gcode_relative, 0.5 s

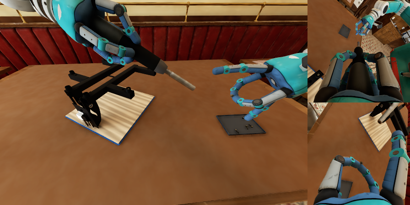R 391 -132 952, 0 69 -73, 100 -1 -1, 0, tips 0 -5 110, 89 0 114, 0 5 110, -87 0 116. L 365 106 1059, 2 -89 -46, 0 -46 89, 22, tips 0 17 123, 17 0 123, 0 -18 122, -18 0 123. Base. Head 12 42. Camera 158 17 1115, 73 16 -67, 21 -98 0

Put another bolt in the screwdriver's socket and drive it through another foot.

T1 G91 G1 X-13.8 Y18.1 Z6.2 A1.3 B-0.1 C0.4 S0.0
T1 M100 (index) -0.9 0.0 0.6
T2 G91 G1 X0.0 Y0.0 Z0.0 A0.0 B0.0 C0.0 S7.0
